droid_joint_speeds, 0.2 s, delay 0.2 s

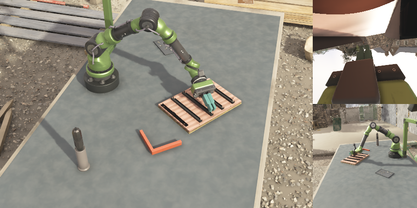R joints 6 51 17 100 -134 76 -57, 557 -101 58, 58 -72 -38, 78 63 -1, 5. Camera 716 -1380 1203, -23 71 -66, 96 29 -2

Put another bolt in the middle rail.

[-0.02, 0.07, -0.02, -0.04, -0.02, 0.01, 0.03, 0.95]
